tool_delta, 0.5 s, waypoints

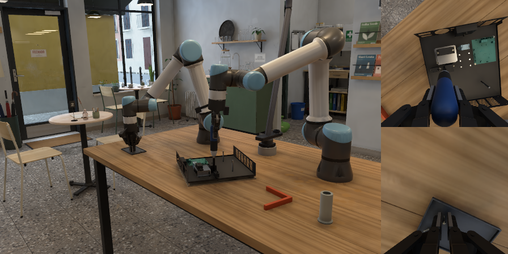R -356 534 1847, 0 100 0, -89 1 46, 9. L 97 355 1433, -8 100 0, -3 0 100, 32. Camera 567, -1 22 97, 100 3 0

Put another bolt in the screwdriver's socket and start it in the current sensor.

R500500504500500500501 L500500494500500500468
